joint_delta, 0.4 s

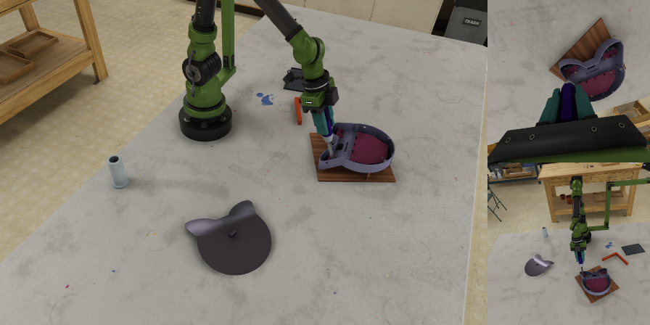R joints 5 4 -1 122 -1 42 -17, 387 -22 157, 32 6 -94, 11 99 10, 28. Camera 542 -841 811, -31 64 -70, 90 44 1

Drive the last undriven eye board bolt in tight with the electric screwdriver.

R499501500498495505502472
